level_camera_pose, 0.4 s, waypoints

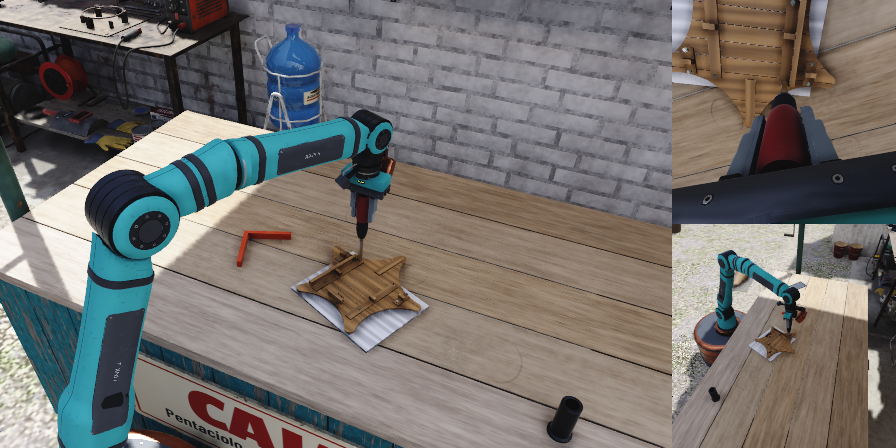R 83 796 1082, -1 100 -1, -88 0 48, 34. Base. Camera 1732, 1 61 79, 100 -2 0
R521699521499600499412500548034 B500500500

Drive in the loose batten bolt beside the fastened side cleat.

R521700521499600499412500548024
